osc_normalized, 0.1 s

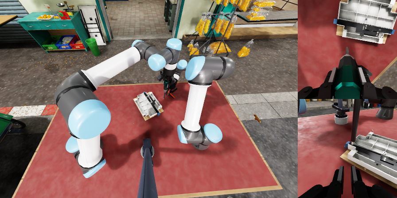R 471 -223 104, -79 47 -38, 50 86 2, 12. L 407 -167 313, -1 -1 -100, 81 58 -1, 33. Camera -89 -5 852, 56 -4 -83, -6 -100 0

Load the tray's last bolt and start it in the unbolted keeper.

[-0.097, -0.011, 0.003, -0.016, -0.103, 0.008, 0.72, -0.035, 0.041, -0.029, 0.000, 0.002, 0.109, 1.00]
